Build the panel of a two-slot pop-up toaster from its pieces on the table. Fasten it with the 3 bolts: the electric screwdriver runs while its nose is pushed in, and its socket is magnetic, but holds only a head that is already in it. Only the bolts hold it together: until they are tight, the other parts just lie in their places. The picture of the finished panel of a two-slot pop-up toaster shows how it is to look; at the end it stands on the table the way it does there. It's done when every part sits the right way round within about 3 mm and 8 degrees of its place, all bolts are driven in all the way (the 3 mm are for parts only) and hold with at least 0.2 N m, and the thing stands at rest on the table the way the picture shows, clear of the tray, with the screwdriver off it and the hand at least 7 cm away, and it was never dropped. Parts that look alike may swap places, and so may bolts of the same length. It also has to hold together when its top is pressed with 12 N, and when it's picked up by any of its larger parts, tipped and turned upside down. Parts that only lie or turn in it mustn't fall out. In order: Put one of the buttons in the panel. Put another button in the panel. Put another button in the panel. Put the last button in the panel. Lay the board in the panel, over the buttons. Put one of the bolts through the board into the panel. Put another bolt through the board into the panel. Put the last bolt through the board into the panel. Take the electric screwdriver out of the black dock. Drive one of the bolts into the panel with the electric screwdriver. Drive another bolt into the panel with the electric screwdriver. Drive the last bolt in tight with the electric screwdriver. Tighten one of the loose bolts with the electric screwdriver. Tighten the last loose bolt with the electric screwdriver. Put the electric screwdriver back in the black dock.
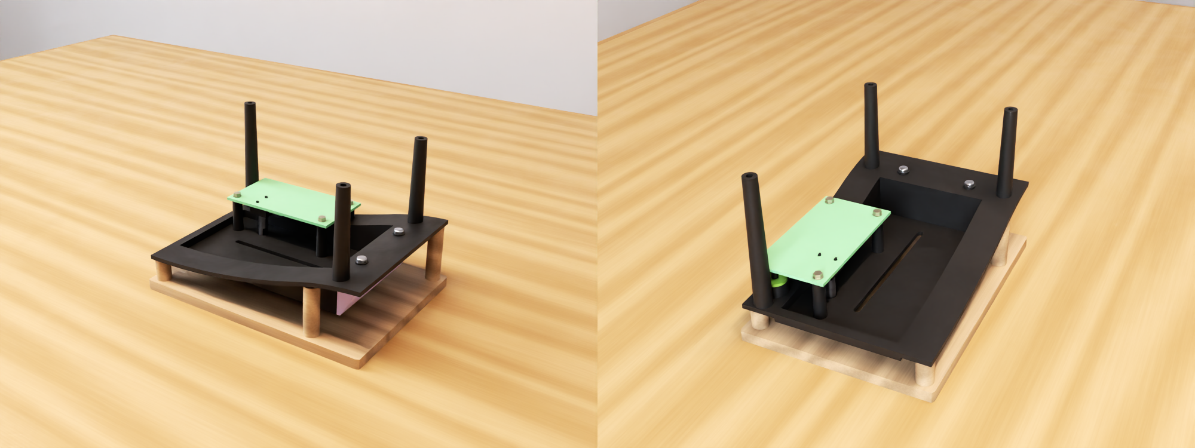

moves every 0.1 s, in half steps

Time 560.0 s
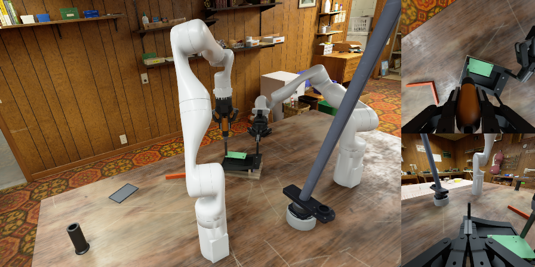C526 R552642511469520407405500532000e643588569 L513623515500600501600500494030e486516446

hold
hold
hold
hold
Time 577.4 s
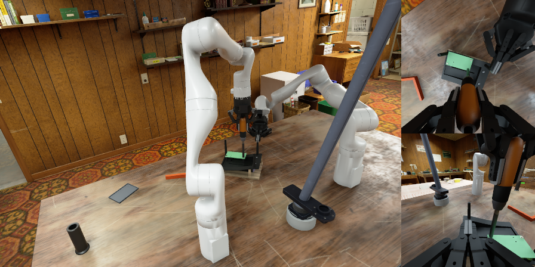C526 R552642511469520407405500532000e643588569 L533622508500600501600500494030e495515445

hold
hold
hold
hold
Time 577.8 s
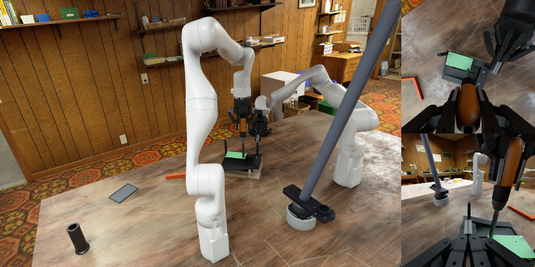C526 R552642511469520407405500532000e643588569 L533622508500600501600500494030e494515445

hold
L500494500
L500486500
L502478512
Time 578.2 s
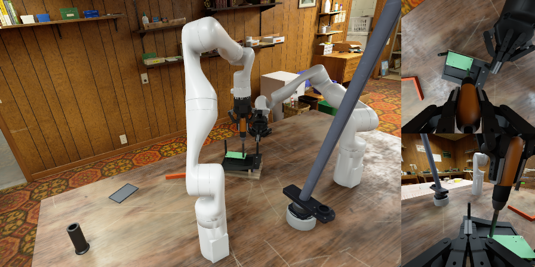C526 R552642511469520407405500532000e643588569 L533622507500600501600500494030e494515444

L502474527
L502484535
L501492537
L502496527
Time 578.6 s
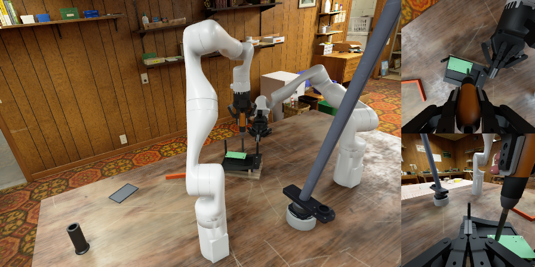C526 R552642511469520407405500532000e643588569 L534618514500600501600500494030e495517448

hold
hold
hold
L501498502
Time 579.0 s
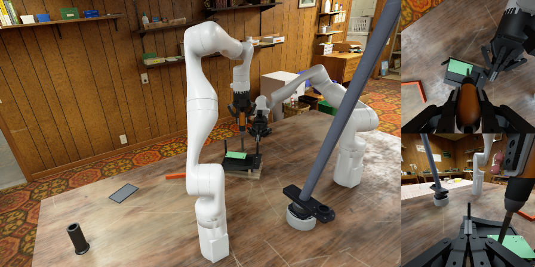C526 R552642511469520407405500532000e643588569 L534618515500600501600500494030e495518449

hold
hold
hold
hold
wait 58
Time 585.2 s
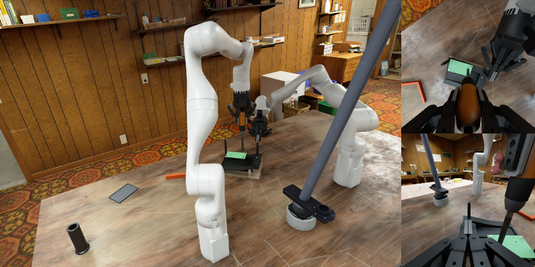C526 R552642511469520407405500532000e643588569 L534618515500600501600500494030e495518449

hold
hold
hold
hold
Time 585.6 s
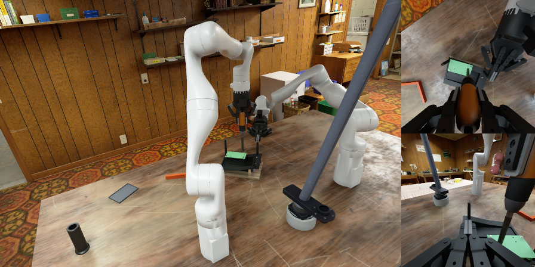C526 R552642511469520407405500532000e643588569 L534618515500600501600500494030e495518449

hold
hold
hold
hold
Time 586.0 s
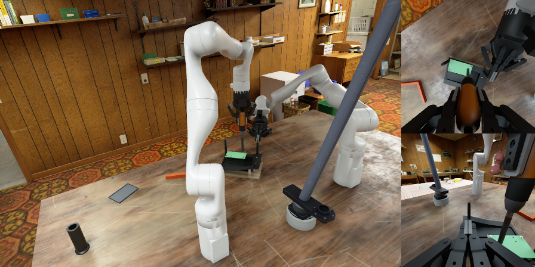C526 R552642511469520407405500532000e643588569 L534618515500600501600500494030e495518449

hold
hold
hold
hold
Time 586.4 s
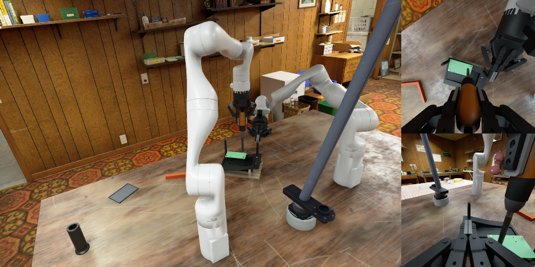C526 R552642511469520407405500532000e643588569 L534618515500600501600500494030e495518449

hold
hold
hold
hold
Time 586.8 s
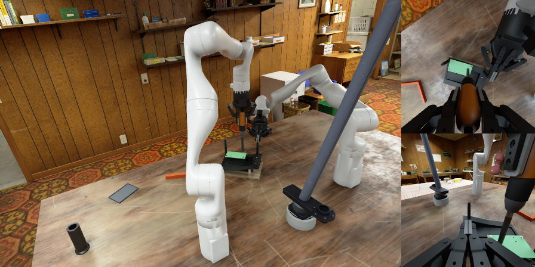C526 R552642511469520407405500532000e643588569 L534618515500600501600500494030e495518449

hold
hold
hold
hold
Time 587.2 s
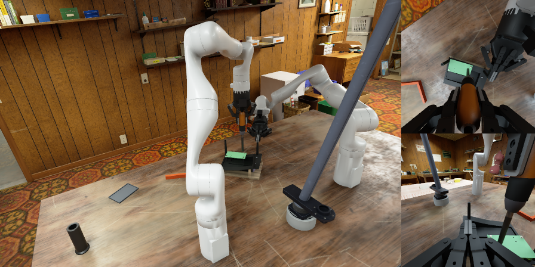C526 R552642511469520407405500532000e643588569 L534618515500600501600500494030e495518449

hold
hold
hold
hold
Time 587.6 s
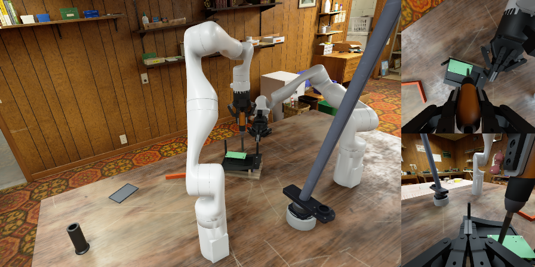C526 R552642511469520407405500532000e643588569 L534618515500600501600500494030e495518449

hold
hold
hold
hold
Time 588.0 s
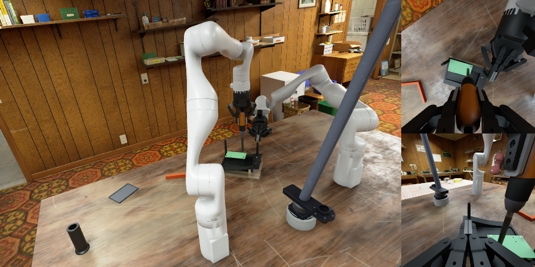C526 R552642511469520407405500532000e643588569 L534618515500600501600500494030e495518449

hold
hold
hold
hold
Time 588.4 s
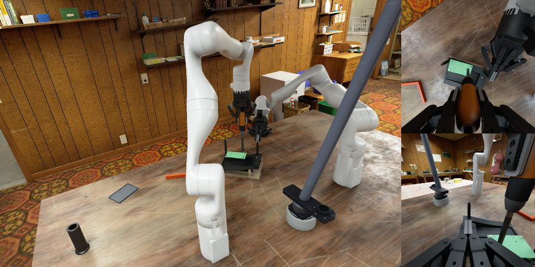C526 R552642511469520407405500532000e643588569 L534618515500600501600500494030e495518449

hold
hold
hold
hold
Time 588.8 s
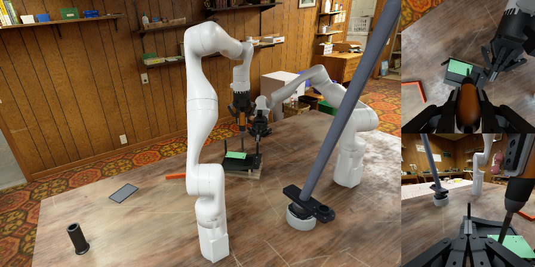C526 R552642511469520407405500532000e643588569 L534618515500600501600500494030e495518449

hold
hold
hold
hold
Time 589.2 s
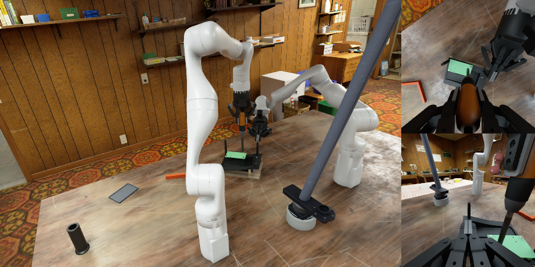C526 R552642511469520407405500532000e643588569 L534618515500600501600500494030e495518449

hold
hold
hold
hold
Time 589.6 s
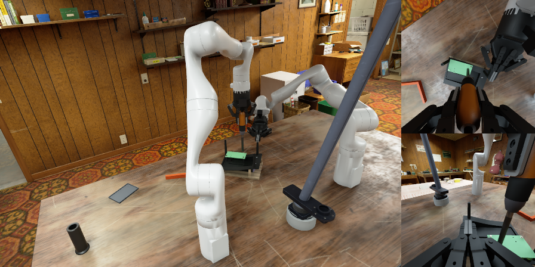C526 R552642511469520407405500532000e643588569 L534618515500600501600500494030e495518449

hold
hold
hold
hold
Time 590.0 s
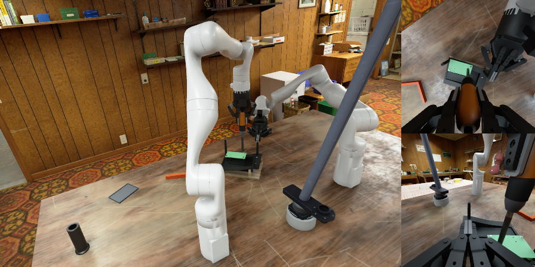C526 R552642511469520407405500532000e643588569 L534618515500600501600500494030e495518449

hold
hold
hold
hold
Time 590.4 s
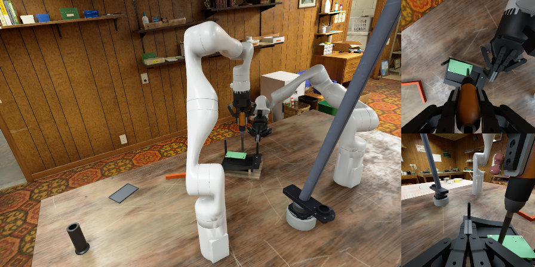C526 R552642511469520407405500532000e643588569 L534618515500600501600500494030e495518449

hold
hold
hold
hold
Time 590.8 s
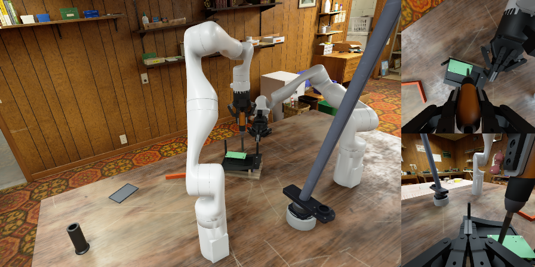C526 R552642511469520407405500532000e643588569 L534618515500600501600500494030e495518449

hold
hold
hold
hold
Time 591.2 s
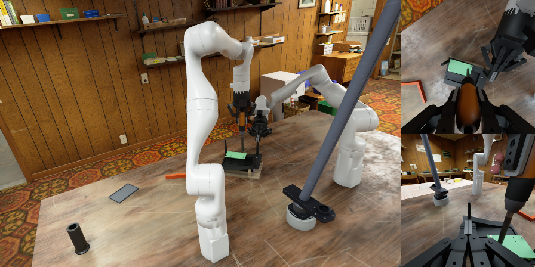C526 R552642511469520407405500532000e643588569 L534618515500600501600500494030e495518449

hold
hold
hold
hold
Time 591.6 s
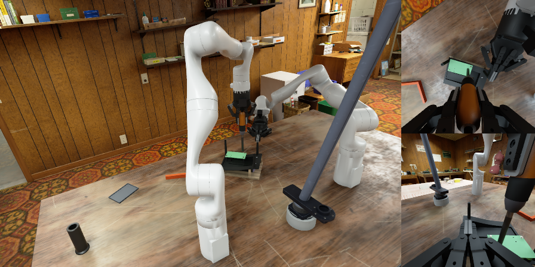C526 R552642511469520407405500532000e643588569 L534618515500600501600500494030e495518449

hold
hold
hold
hold
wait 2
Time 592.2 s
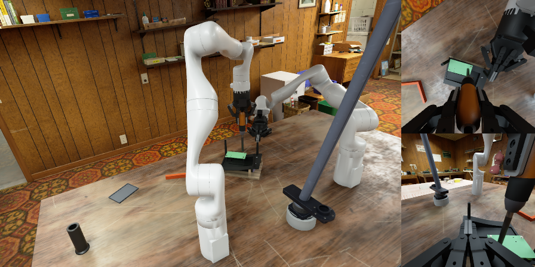C526 R552642511469520407405500532000e643588569 L534618515500600501600500494030e495518449

hold
hold
hold
L505502503
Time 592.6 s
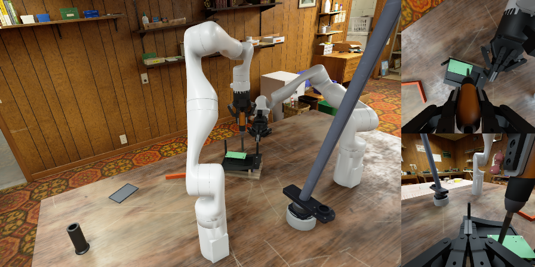C526 R552642511469520407405500532000e643588569 L534618516500600501600500494030e495518449

L510506505
L514510506
L514510506
L510508505
